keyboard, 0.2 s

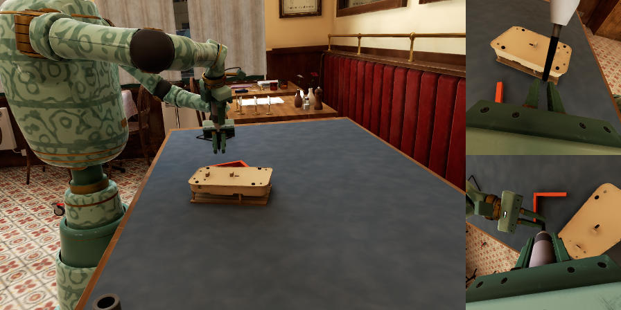R -64 246 1129, -2 93 36, 56 31 -77, 33. L -69 367 1184, 1 54 -84, -100 1 0, 16. Base. Camera 465, -2 31 95, 100 6 0

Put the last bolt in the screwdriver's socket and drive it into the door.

R> x10 L> r1 w3
